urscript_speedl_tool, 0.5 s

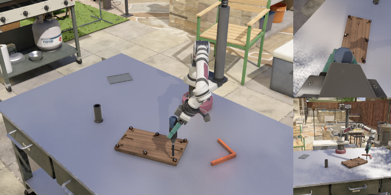R 75 931 1229, -48 87 13, 27 0 96, 34. Camera 1114, -2 52 85, 100 3 0

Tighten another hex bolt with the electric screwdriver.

speedl(in_tool([0.162, 0.028, 0.061, -0.18, 0.01, 0.31]), a=5)
rq_move(255)
